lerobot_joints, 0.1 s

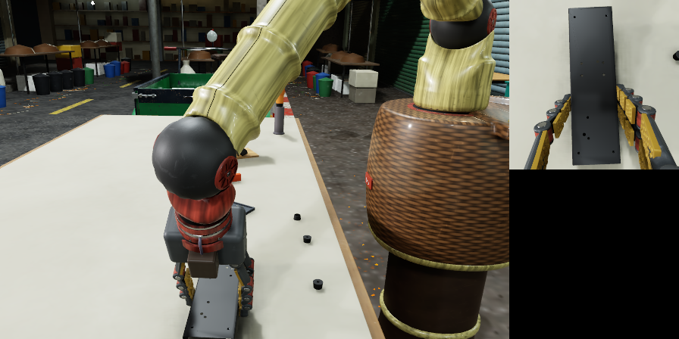R joints -50 65 13 52 -17 71 -30, 530 470 32, -2 -45 -89, -100 3 0, 66. Torso joints 255. Base. Camera 467 991 400, 2 -95 -31, -100 -2 1
{"j1.pos": -49.7, "j2.pos": 65.4, "j3.pos": 13.3, "j4.pos": 51.8, "j5.pos": -16.8, "j6.pos": 71.5, "j7.pos": -30.0, "grip.pos": 50, "t1.pos": 255.0, "forward.pos": 0.0, "left.pos": 0.0, "turn_left.pos": 0.0}

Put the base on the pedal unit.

{"j1.pos": -49.7, "j2.pos": 65.1, "j3.pos": 13.3, "j4.pos": 52.0, "j5.pos": -16.9, "j6.pos": 71.7, "j7.pos": -30.1, "grip.pos": 38, "t1.pos": 255.0, "forward.pos": 0.0, "left.pos": 0.0, "turn_left.pos": 0.0}
